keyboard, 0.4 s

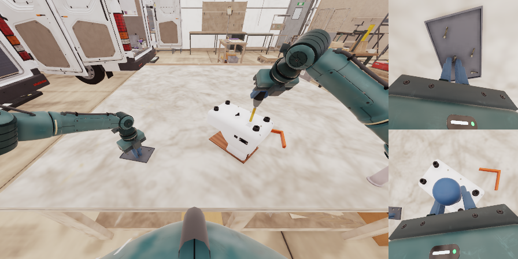R 246 214 460, -1 79 62, 100 0 2, 36. L -283 513 419, 0 100 0, 60 0 80, 10. Base. Head 0 40. Camera 528, 0 64 77, 100 0 0

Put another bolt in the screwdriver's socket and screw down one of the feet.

R> s1 x9
